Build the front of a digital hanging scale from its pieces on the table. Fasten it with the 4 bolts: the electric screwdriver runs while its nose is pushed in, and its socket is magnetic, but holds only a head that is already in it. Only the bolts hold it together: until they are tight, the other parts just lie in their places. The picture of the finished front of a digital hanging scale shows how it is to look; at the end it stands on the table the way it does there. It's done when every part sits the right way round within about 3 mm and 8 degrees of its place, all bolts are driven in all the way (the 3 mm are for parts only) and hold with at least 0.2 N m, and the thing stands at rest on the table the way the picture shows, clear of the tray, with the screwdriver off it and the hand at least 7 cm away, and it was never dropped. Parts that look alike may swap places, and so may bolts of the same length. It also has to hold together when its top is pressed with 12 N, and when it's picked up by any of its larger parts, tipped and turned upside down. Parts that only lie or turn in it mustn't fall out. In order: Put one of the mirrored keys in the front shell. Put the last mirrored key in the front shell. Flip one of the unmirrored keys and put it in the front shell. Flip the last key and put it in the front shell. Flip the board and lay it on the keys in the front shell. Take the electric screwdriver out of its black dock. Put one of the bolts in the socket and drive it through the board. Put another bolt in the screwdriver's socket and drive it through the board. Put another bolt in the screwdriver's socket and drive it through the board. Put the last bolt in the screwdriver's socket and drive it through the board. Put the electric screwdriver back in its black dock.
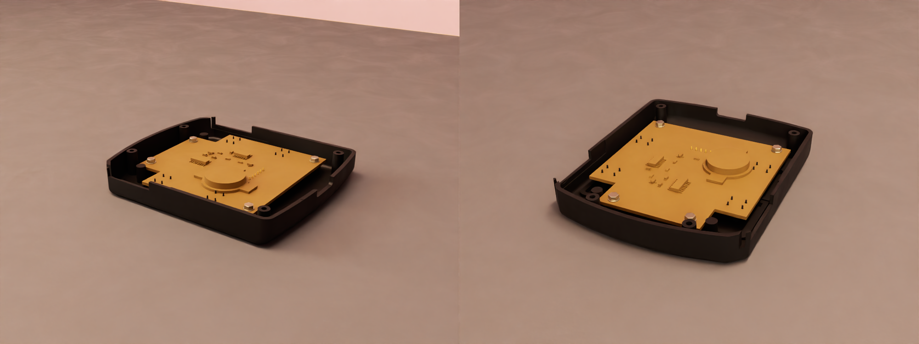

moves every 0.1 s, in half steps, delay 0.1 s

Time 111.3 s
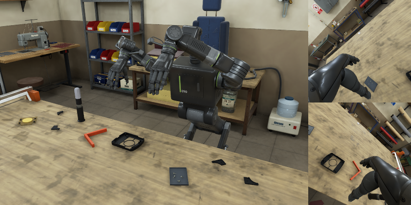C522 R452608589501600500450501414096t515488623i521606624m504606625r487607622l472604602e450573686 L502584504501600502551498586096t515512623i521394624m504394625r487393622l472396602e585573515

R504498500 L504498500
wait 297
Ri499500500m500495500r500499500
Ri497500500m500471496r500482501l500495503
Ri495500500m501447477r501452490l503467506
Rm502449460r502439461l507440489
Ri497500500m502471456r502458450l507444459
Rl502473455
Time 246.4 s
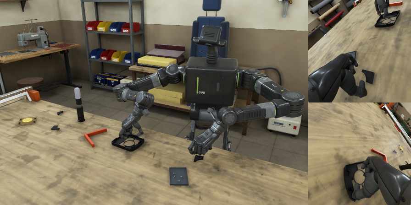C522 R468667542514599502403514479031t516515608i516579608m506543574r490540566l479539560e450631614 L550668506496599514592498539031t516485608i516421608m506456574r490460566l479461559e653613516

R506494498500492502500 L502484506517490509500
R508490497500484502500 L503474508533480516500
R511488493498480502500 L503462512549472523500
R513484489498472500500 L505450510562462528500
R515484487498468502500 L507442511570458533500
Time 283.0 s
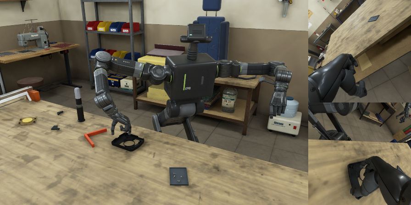C522 R452668557485599499597515521049t516503625i515591625m506543574r490540566l479539559e424584617 L652646553501600502550498587031t516485608i516421608m506456574r490460566l479461559e693608645

R500524500
R500518500
R500510500
R500504500
hold
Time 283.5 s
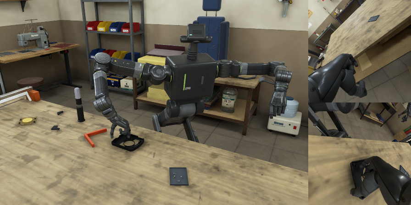C522 R451673557485599499597514521050t515502625i515591625m506543574r490540566l479539559e424586616 L652646553501600502550498587031t516485608i516421608m506456574r490460566l479461559e693608645

hold
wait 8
R500496500
hold
hold
R502498504
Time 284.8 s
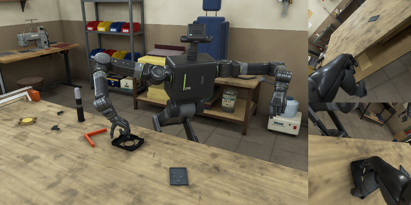C522 R451673557485599499597514521050t515502625i515591625m506543574r490540566l479539559e424586616 L652646553501600502550498587031t516485608i516421608m506456574r490460566l479461559e693608645

R502498506
R499498508
R499498508
R499498508
R499496508
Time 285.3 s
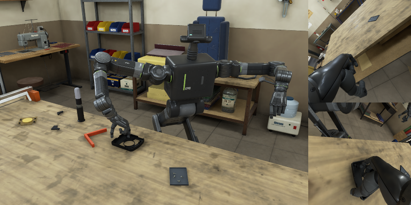C522 R451673558485599499597515521050t515502625i515591625m506543574r490540566l479539559e424585616 L652646553501600502550498587031t516485608i516421608m506456574r490460566l479461559e693608645

R499496510
R499498510
R499500508
R500498506
hold
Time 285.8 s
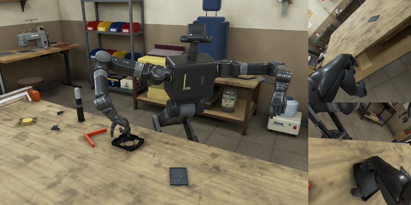C522 R450673560485599499597514521050t515502625i515591625m506543574r490540566l479539559e424584618 L652646553501600502550498587031t516485608i516421608m506456574r490460566l479461559e693608645

hold
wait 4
Re497510508
hold
hold
hold
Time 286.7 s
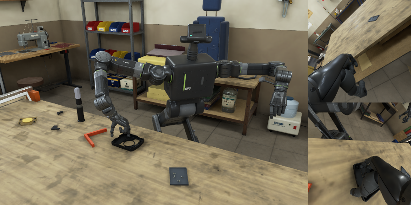C522 R450673560485599498597514521050t515502625i515592625m506543574r490540566l479539559e424585619 L652646553501600502550498587031t516485608i516421608m506456574r490460566l479461559e693608645

R500496500
R500490500
R500482498t500502499i500496496
R506474494t501505495i500490487
R513472489t500510488i500489484
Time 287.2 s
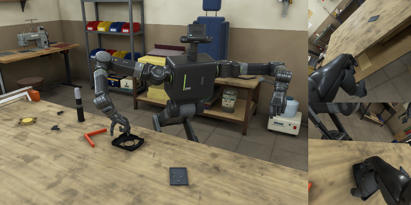C522 R450670560485599499597515521047t515504624i515588623m506543574r490540566l479539559e424585620 L652646553501600502550498587031t516485608i516421608m506456574r490460566l479461559e693608645

R525476480t500510484i500497492
R532486472t499504491i500498495
R534494474t499501498i500499498
R525496480t500502502i501494497m500500499r500500499l500500499
Rt501508500i501492497m500500497r500500497l500500497
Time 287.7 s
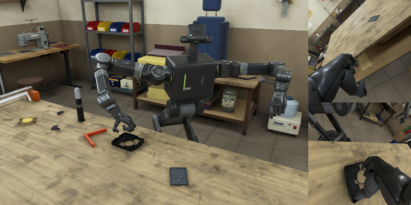C522 R456667555485599499597515521032t515514611i516578609m506543574r490540566l479539559e424587617 L652646553501600502550498587031t516485608i516421608m506456574r490460566l479461559e693608645

R504498496t501509499i501492498
Rt500498497i499505501m500500502r500500501l500500502
Rt500495497m500500503l500500502
Rl500500502
Rr500500501
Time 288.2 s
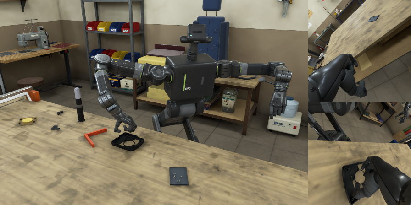C522 R457667554485599499597515521030t516516608i516578608m506543574r490540565l479539559e424588615 L652646553501600502550498587031t516485608i516421608m506456574r490460566l479461559e693608645

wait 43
R504502500502502498500
R506510500506502496500
R512524499513502491500
R516536497521504487500
R516542495521504485500
